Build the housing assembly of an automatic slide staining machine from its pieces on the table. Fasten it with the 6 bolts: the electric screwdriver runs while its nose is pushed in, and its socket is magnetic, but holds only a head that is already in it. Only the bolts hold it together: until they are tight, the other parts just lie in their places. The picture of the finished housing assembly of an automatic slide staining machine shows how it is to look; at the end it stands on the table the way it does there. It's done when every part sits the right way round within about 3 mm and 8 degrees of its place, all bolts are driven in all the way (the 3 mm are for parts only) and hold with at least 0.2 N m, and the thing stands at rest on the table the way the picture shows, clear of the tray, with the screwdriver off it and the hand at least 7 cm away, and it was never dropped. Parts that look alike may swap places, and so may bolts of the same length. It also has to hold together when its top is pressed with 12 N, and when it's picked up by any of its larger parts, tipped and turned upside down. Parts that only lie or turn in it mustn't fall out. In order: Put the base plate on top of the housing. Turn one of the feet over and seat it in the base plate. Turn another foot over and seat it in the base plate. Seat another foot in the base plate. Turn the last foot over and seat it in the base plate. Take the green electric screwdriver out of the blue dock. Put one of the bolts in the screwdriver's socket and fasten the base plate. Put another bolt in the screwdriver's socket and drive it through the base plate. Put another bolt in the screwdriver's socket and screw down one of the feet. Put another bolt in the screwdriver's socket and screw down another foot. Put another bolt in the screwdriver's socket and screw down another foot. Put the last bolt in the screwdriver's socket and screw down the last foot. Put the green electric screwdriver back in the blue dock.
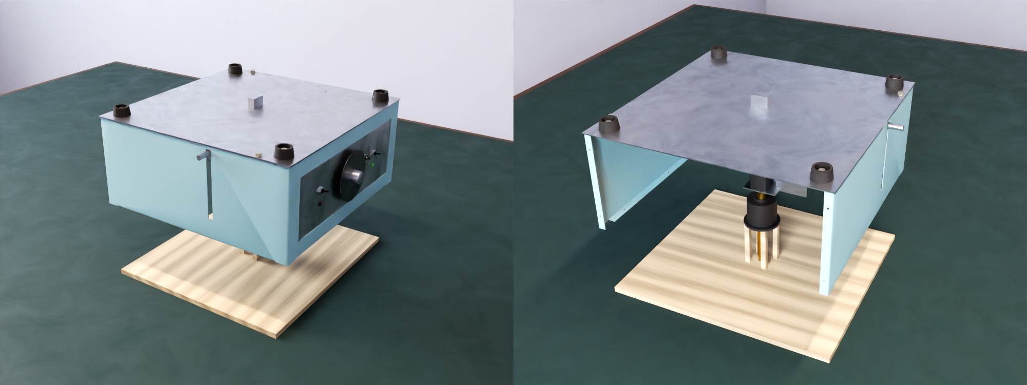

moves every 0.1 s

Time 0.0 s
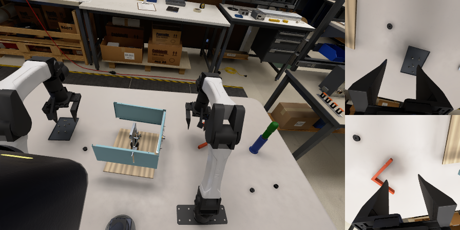C545 R547653384500600500400500495075 L398652377501600500400501496075

hold
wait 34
E510500
E534500
E567499
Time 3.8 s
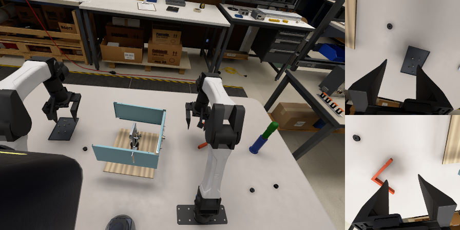C545 R547653384500600500400500495075 L398652377501600500400501496075

E600498
E622498
E629498
E618499
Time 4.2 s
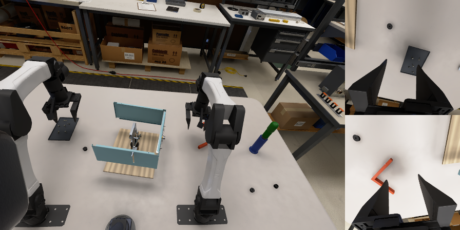C545 R547653384500600500400500495075 L398652377501600500400501496075

E593499
E557499
hold
hold
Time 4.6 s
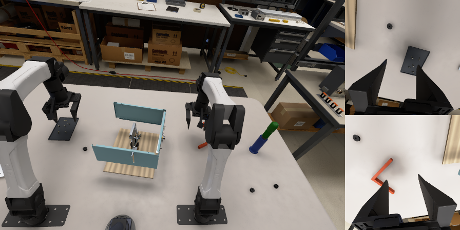C545 R547653384500600500400500495075 L398652377501600500400501496075

hold
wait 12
E498500
E484500
E459500
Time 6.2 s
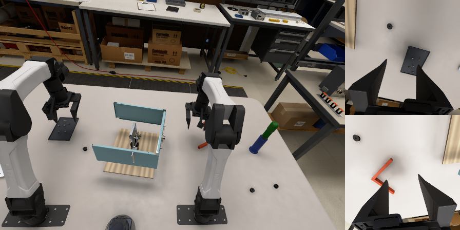C545 R547653384500600500400500495075 L398652377501600500400501496075

E428500
E398500
E372500
E353500
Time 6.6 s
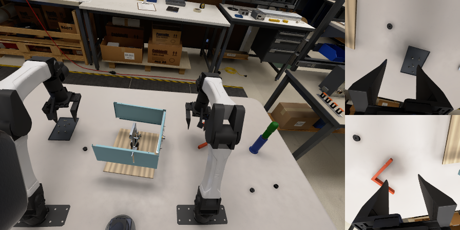C545 R547653384500600500400500495075 L398652377501600500400501496075

E344500
E344500
E353500
E372500
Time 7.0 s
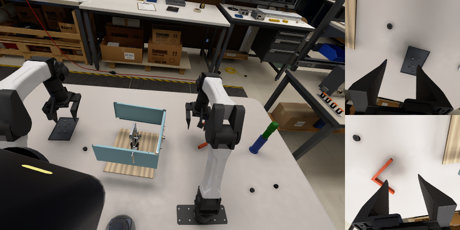C545 R547653384500600500400500495075 L398652377501600500400501496075

E398500
E429500
hold
hold
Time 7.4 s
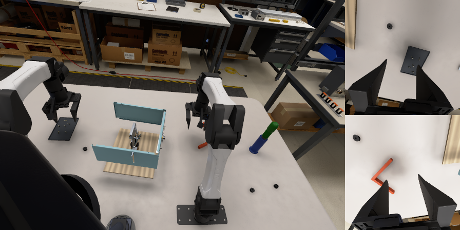C545 R547653384500600500400500495075 L398652377501600500400501496075

hold
hold
hold
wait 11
E508500
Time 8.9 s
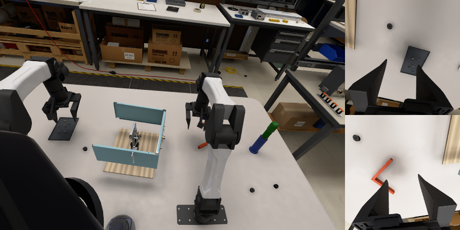C545 R547653384500600500400500495075 L398652377501600500400501496075

E532500
E564500
E596500
E615500
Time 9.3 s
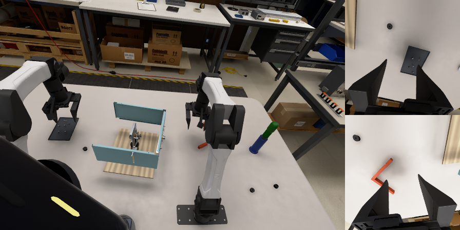C545 R547653384500600500400500495075 L398652377501600500400501496075

E617500
E602500
E570500
hold
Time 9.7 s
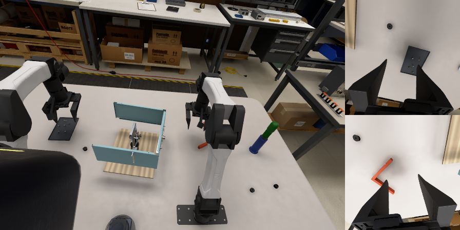C545 R547653384500600500400500495075 L398652377501600500400501496075

hold
hold
hold
hold
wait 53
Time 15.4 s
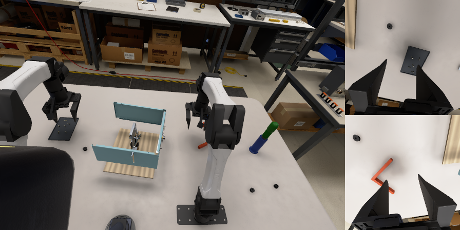C545 R547653384500600500400500495075 L398652377501600500400501496075

R500500500500500500460 L500500500500500500460
R496497500500502502460 L495501499500497500460
R491493500501505505461 L487502498499494499470
R480485501502511510500 L473503495498487499500
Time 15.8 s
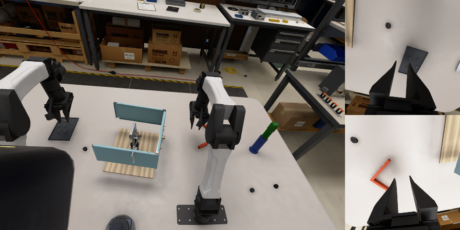C545 R545652384496600501400496499034 L395653377501600500400501491030

R469478502503517516500 L459505492498480498500
R462470502502521521500 L450508489498474497500
R458465501501522523500 L446508487498471496500
R456461502499523525500 L444509485498469496500
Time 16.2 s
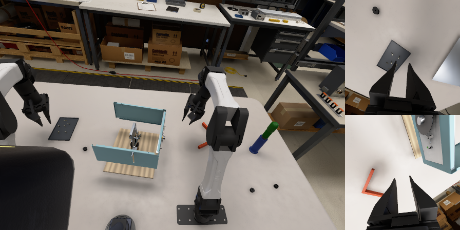C545 R530641384470595507408469525034 L376655372505600498409504458030

R455459503497523526500 L444511484499468496500
R454458502495522526500 L444512483500467496500
R454457501493521526500 L442513483501466495500
R454456500490519527500 L443512483502466496500
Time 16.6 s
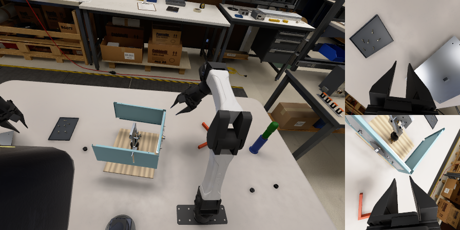C545 R513625384443581512434446552034 L355660365510599502436509424030

R456456500488516527500 L445510482503466496500
R458457499485514526500 L446510480504466497500
R461459498484511524500 L446512479505466497500
R469467497485508520500 L446512480506468498500
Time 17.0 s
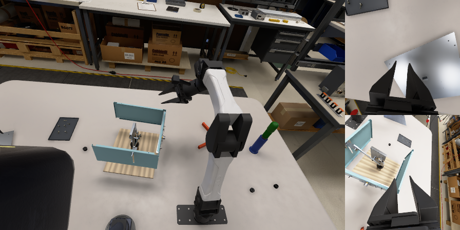C545 R498610383422561509463442572034 L335664357510599513474515405030

R478477498489505515500 L447511481506470499500
R487487498493503508500 L457508483505475499500
R494494499 L470505487503482499500
R498498499499500501500 L483502492502490499500
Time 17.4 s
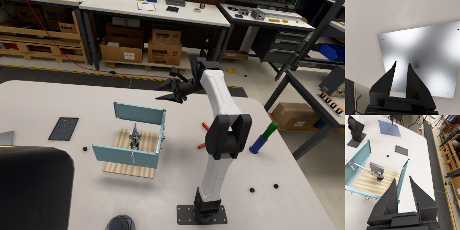C545 R493605383417555507471445579034 L320667350506598521503521402030

L492501496
hold
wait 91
L500500501500499500500
L499500500498498502500
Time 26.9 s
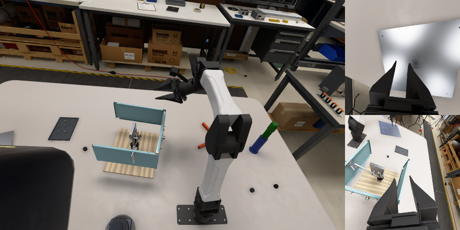C545 R493605382416554507471445578034 L319667349505598521505521402030

L498500499495497505500
L496500497490495511500
L494501495485492516500
L492502493483490521500
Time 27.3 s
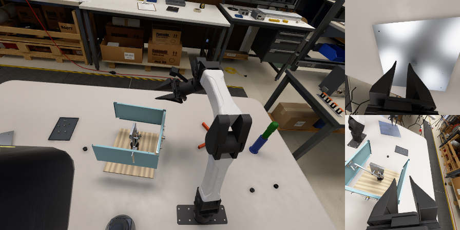C545 R493605382416554507471445578034 L318667348493599509509510401030

L491503491483489525500
L490505489485488527500
L490506488487488528500
L492506487489489527500
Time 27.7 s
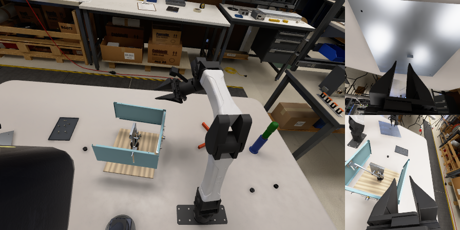C545 R493605382416554507471445578034 L315669345466593487522494403030

L494505485491490526500
L497504486493492521500
L499502490496494515500
L500501494498497509500
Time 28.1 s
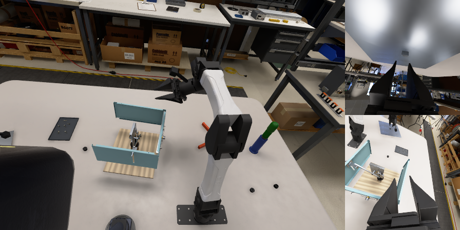C545 R493605382416554507471445578034 L314671339442576470536490407030

hold
hold
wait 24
L499500501
L499503501
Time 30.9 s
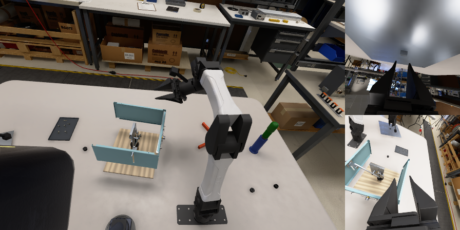C545 R493605382416554507471445578034 L314671339440574469537491408030

L499506501
L499511501
L500513501
L500513501501500500500
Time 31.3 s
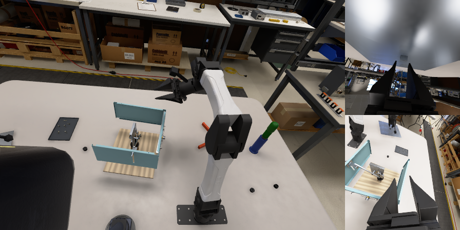C545 R493605382416554507471445578034 L314674339440574469537491408030

L500510501
L500508501
L499505500
hold
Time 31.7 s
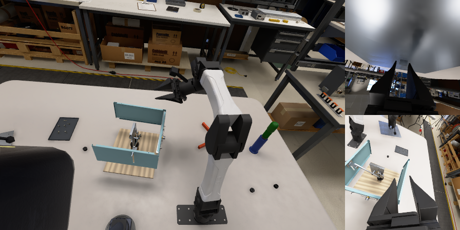C545 R493605382416554507471445578034 L314677339440574469537492408030

hold
L500501501500500500470
hold
hold
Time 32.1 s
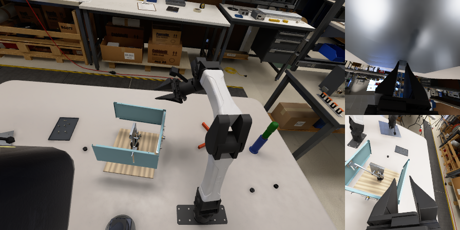C545 R493605382416554507471445578034 L314677338440574468538491408017

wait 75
L498499502501500501500
L496496502501500502500
L493492502501499504500
L490485503501499506500
L489478504501499508500
L489472504502500508500
L494466507502503508500
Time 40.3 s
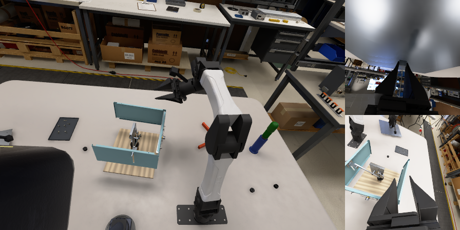C545 R493605382416554507471445578034 L313673339438573469537492408017

L502460511501508506500
L510456515501513506500
L516454516501517505500
L520455517502519505500
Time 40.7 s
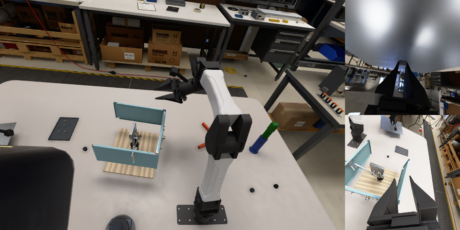C545 R493605382416554507471445578034 L319661343434572480521493403017

L522458516502519505500
L523461515502519505500
L523463515503520505500
L524464517503520505500
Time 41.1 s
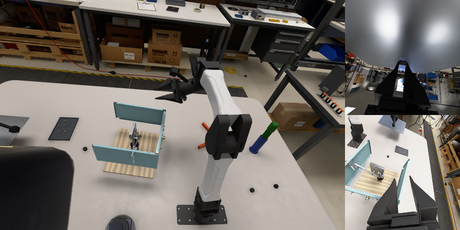C545 R493605382416554507471445578034 L330649348432573498494492400017

L523466517504520505500
L523468517504520505500
L524469518504520505500
L525470518504520505500
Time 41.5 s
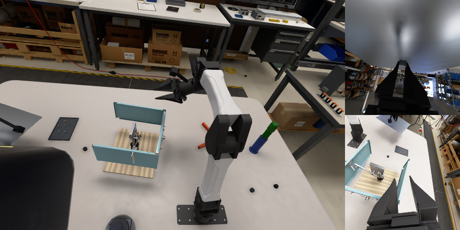C545 R493605382416554507471445578034 L341641352434573515470492405017

L525471517505520504500
L525473517506520504500
L525475517506520504500
L525475518506520504500
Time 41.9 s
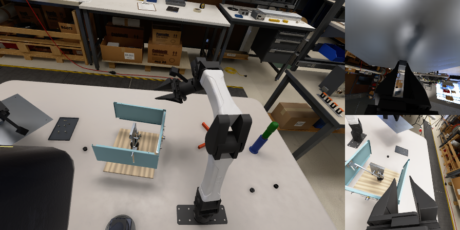C545 R493605382416554507471445578034 L354635356442574534442492419017

L525476518506521504500
L526476518507521504500
L527477518507521503500
L527478519507521503500
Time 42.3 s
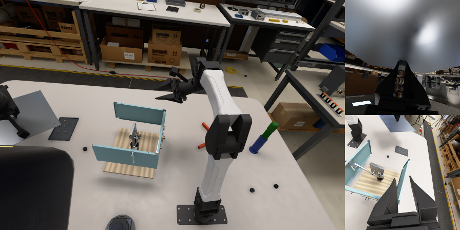C545 R493605382416554507471445578034 L366630359454574548422492438017

L528479520507521503500
L529480519507521503500
L529480518507521502500
L530480518507521502500
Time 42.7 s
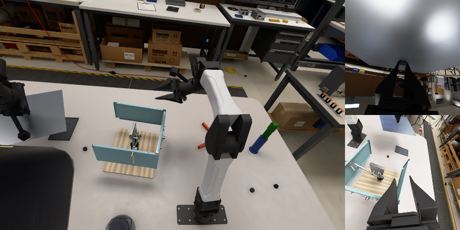C545 R493605382416554507471445578034 L378627362469575558408491462017

L530480518508521501500
L530479518508521501500
L531479518508522501500
L531480518508522501500
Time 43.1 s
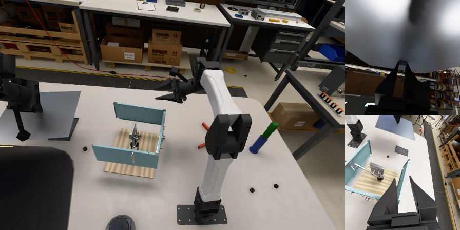C545 R493605382416554507471445578034 L389624365487575564401492489017

L532483517507522501500
L533484517507522500500
L534485516507522500500
L536484516508522499500
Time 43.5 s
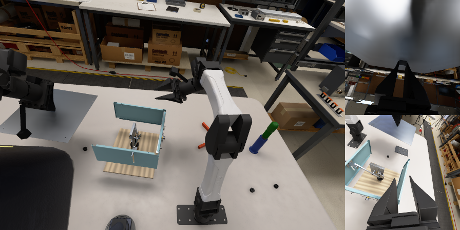C545 R493605382416554507471445578034 L401622367505576565402492517017

L537484516508522499500
L538484515508522499500
L538484514507523499500
L539485513507523498500
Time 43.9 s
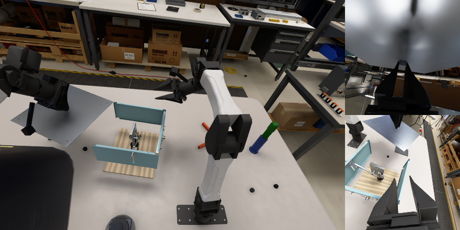C545 R493605382416554507471445578034 L412621368520576562409491540017

L540486513507523497500
L541488512507522497500
L542488512506523497500
L543489511506523497500
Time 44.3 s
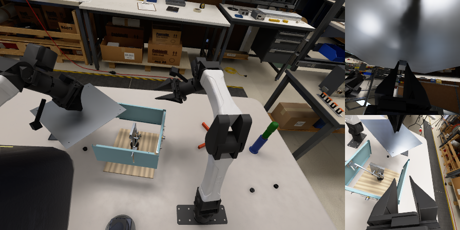C545 R493605382416554507471445578034 L427620370539577551426492567017

L544489509506523497500
L545490508506523497500
L546491507506523496500
L547491506505523496500
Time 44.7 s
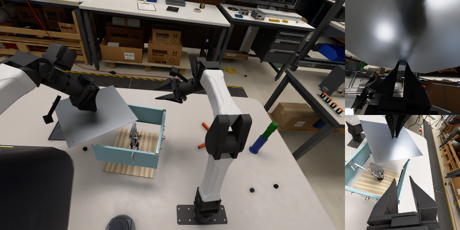C545 R493605382416554507471445578034 L441620370551577538448492585017

L548492504505523495500
L549492504505524495500
L550493503504524495500
L551495503504523495500
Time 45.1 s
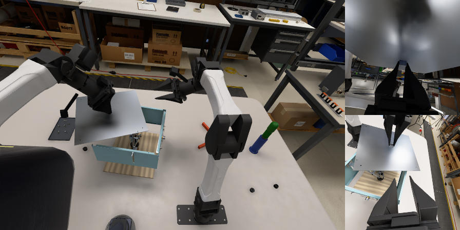C545 R493605382416554507471445578034 L456620370560577522474493596017

L551497501503523495500
L551499499503523495500
L550502497503522495500
L544503496502518494500
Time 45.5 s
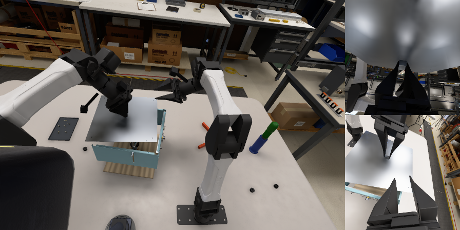C545 R493605382416554507471445578034 L471623369563577505502493600017

L535503496502514494500
L525499497502509494500
L516496500
hold
